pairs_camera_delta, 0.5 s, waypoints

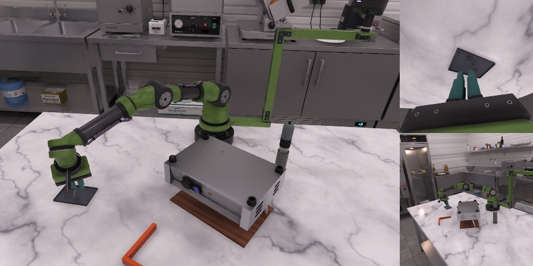R -383 163 871, -18 58 80, -89 25 -38, 11. Camera 666, 2 -85 -53

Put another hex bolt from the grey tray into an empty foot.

position x=-10 y=+22 z=+9 rotation rx=+0.5 ry=-4.7 rz=-0.3
